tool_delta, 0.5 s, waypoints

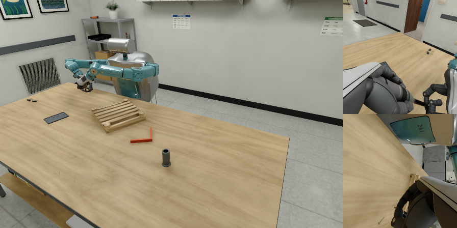R -691 649 1530, -3 81 -59, 96 19 22, 0, tips 18 39 106, 19 52 107, 7 45 63. L -659 562 1459, -21 71 67, 83 -23 51, 25, tips 19 -26 124, 23 -67 124, 6 -66 123. Base. Camera 761, -1 49 87, 100 2 0

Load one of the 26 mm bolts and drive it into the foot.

R500500500t500503499i501496497m500500500 L500500500500499510484t501469488i498516495m500516491
